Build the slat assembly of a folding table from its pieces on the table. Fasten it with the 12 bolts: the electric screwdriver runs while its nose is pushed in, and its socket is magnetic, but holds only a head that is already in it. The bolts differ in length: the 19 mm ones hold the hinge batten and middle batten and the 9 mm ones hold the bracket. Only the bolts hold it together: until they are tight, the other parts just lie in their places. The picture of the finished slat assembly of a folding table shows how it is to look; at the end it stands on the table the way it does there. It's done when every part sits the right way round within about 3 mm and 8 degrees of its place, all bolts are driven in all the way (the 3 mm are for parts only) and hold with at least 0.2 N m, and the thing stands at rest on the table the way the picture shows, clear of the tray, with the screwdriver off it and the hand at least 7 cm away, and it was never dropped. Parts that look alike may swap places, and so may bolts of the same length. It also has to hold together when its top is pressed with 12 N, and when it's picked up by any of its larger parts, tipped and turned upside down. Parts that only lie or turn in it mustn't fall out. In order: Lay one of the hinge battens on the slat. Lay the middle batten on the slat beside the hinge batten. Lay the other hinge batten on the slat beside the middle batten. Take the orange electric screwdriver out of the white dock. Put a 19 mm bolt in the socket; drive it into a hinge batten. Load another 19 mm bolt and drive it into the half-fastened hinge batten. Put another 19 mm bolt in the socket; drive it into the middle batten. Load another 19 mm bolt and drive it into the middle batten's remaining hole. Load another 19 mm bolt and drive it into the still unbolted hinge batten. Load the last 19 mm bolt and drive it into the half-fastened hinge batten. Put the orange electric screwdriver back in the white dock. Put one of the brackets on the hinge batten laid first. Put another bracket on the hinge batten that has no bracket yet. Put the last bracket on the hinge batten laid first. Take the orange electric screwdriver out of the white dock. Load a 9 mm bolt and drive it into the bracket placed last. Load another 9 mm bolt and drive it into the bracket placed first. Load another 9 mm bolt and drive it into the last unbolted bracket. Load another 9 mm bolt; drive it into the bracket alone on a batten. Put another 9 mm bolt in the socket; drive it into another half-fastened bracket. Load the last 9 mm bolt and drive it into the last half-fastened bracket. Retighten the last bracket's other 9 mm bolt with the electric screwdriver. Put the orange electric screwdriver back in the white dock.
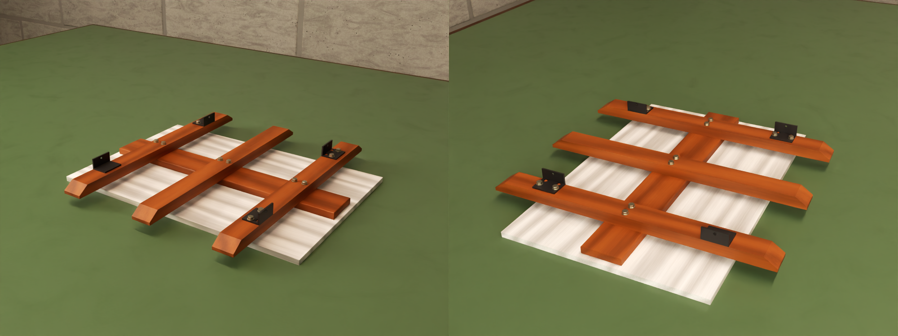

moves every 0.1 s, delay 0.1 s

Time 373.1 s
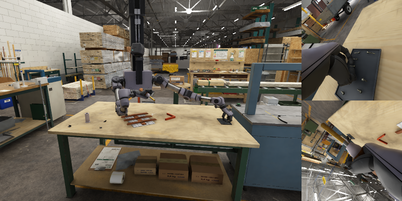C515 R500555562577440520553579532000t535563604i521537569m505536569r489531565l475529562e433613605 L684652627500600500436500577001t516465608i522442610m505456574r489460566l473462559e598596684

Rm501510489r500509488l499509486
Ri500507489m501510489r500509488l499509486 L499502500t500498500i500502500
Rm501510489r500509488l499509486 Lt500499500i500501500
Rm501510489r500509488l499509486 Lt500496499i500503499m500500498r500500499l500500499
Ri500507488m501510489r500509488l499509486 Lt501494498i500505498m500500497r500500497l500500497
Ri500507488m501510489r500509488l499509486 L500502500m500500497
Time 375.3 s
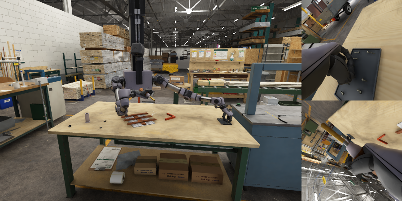C515 R500555562577440520553579531000t535563604i521537569m505536569r489531565l475529562e433613605 L684652627500600500436500577000t516459607i521447608m505456567r488459560l473461554e598597684

Ri500507488m501510489r500509488l499509486 L499485501
Ri500507488m501510489r500509488l499509486 L496472498t501498500
Ri500507488m501510489r500509488l499509486 L487467490500501500500i500503499
Ri500507488m501510489r500509488l499509486 L474473480500503500500
Ri500507488m501510489r500509488l499509486 L464483472500504500500
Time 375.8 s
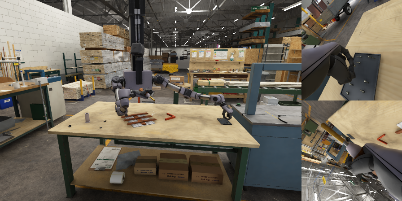C515 R500555562577440520553579532000t535563604i521537569m505536569r489531565l475529562e433613605 L682643626500600500436500577000t516459607i521447609m505456567r488459560l473461554e599594690

Ri500507488m501510489r500509488l499509486 L458490467499505501500t501497499i500503498
Ri500507488m501510489r500509488l499509486 L454493465499505501500
Ri500507488m501510489r500509488l499509486 L454493465500505501500
Ri500507488m501510489r500509488l499509485 L455494467500505501500
Ri500507488m501510489r500509488l499509485 L454494467500505501500i500504498
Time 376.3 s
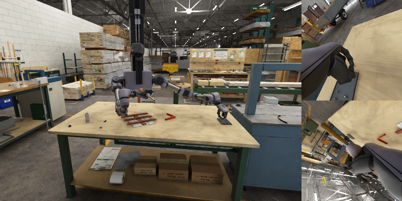C515 R500555562577440520553578532000t535563604i521537569m505536569r489531565l475529562e433613605 L659637608500600500444500583000t516459607i521448609m505456567r488459560l473461554e597600693

Ri500507488m501510489r500509488l499509486 L455495468500505500500
Ri500507488m501510489r500510488l499509486 L453494467500505500500
Ri500507488m501510489r500510488l499509486 L455494469500505501500
Ri500507488m501510489r500509488l499509486 L454493469500505501500
Ri500507488m501510489r500509488l499509486 L455493469500505500500
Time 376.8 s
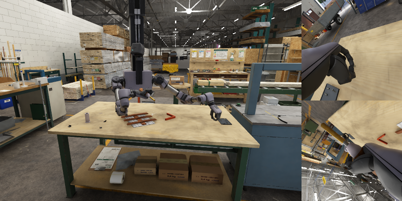C515 R500555562577440520553578532000t535563604i521537569m505536569r489531565l475529562e433613605 L638634593500600500450500587000t516459608i521448609m505456567r488459560l473461554e590609684

Ri500507488m501510489r500509488l499509486 L454494467500505500500
Ri500507488m501510489r500510488l499509486 L454494466500505500500
Ri500507488m501510489r500510488l499509486 L457494467500505500500
Ri500507488m501510489r500509488l499509486 L464494471500505500500
Ri500507488m501510489r500509488l499509486 L473496478
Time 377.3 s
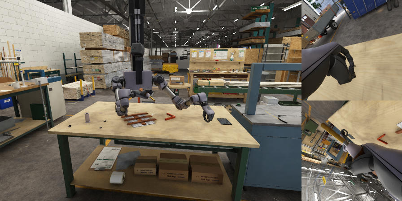C515 R500555562577440520553578531000t535563604i521537569m505536569r489531565l475529562e433613605 L613631575500600500458500591000t516459608i521448609m505456567r488459560l473461554e572620661

Ri500507488m501510489r500509488l499509486 L485499488500502501500
Ri500507488m501510489r500510488l499509486
Ri500507488m501510489r500510488l499509486
Ri500507488m501510489r500509488l499509486
Ri500507488m501510489r500509488l499509486 L500500499
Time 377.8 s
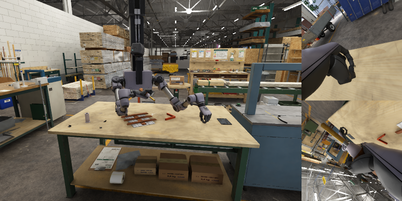C515 R500555562577440520553578532000t535563604i521537569m505536569r489531565l475529562e433613605 L608630571499600500461500592000t516459608i521448609m505456567r488459560l473461554e569621658

R500498500i500507488m501510489r500509488l499509486 L500498499
R500494500i500507488m501510489r500510488l499509486 L500495500
R501489500i500507488m501510489r500510488l499509486e500490500 L500490500e499490499
R501484500i500507488m501510489r500509488l499509486e500484501 L500485499e498484500
R500480499i500507488m501510489r500509488l499509486e500479502 L500479499e498478500
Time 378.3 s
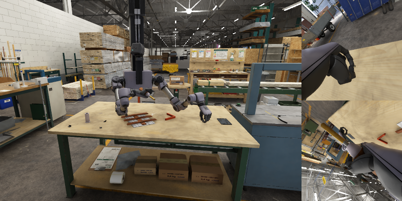C515 R500553562577440520553579531000t535563604i521537569m505536569r489531565l475529562e434612605 L608628571499600500461500592000t516459608i521448609m505456567r488459560l473461554e569619657

R500477499i500507488m501510489r500509488l499509486e500476500 L500477500e499476500
R500471500i500507488m501510489r500510488l499509486e500471500 L500472500e499472500
R501468500i500507488m501510489r500510488l499509486e500468501 L500469499e499468500
R501465500i500507488m501510489r500509488l499509486e500464501 L500466499i500504497e499464501
R500463500i500507488m501510489r500509488l499509486e499460503 L500463500e498459502
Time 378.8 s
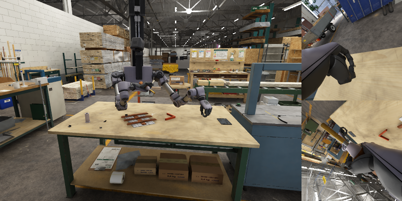C515 R500540562577440520553579531000t535563604i521537569m505536569r489531565l475529562e434599604 L608615570499600500461500592000t516459608i521448609m505456567r488459560l473461554e569607657

R500461500i500507488m501510489r500509488l499509486e499457504 L500462500e497455503
R500459500i500507488m501510489r500510488l499509486e498452506 L500460500e496450504
R500460499i500507488m501510489r500510488l499509486e498450509 L500461499e494446507
R500460500i500507488m501510489r500509488l499509486e497448512 L500461500e493443509
R500462500i500507488m501510489r500509488l499509486e496448515 L500463500e492441511
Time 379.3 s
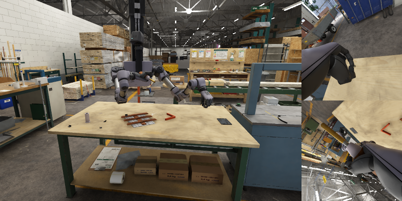C515 R500520562577440520553579532000t535563604i521537569m505536569r489531565l475529562e434582601 L608595570499600500461500592000t516459607i521448609m505456567r488459560l473461554e571591655

R500463500i500507488m501510489r500509488l499509486e496446517 L500463500e491439513
R500465500i500507488m501510489r500510488l499509486e496446519 L500466499e489438515
R500469500i500507488m501510489r500510488l499509486e495448521 L499469499e488439516
R500473500i500507488m501510489r500510488l499509486e495451523 L499473500e488440518
R500477500i500507488m501510489r500509488l499509486e495454523 L499478500e487444519
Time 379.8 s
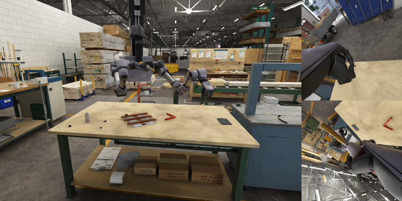C515 R500502562577440520553579532000t535563604i521537569m505536569r489531565l475529562e435566599 L608577571498600500461500592000t516459607i521448609m505456567r488459560l473461554e572577653

R500482500i500507488m501510489r500509488l499509486e495459524 L499483499e487448519
R500486501i500507488m501510489r500509488l499509486e495464523 L499488499e487454518
R500492500i500507488m501510489r500510488l499509486e495471522 L499493500e488461518
Ri500507488m501510489r500510488l499509486e495477520 Le489469516
Ri500507488m501510489r500510488l499509486e496482517 Le490475513
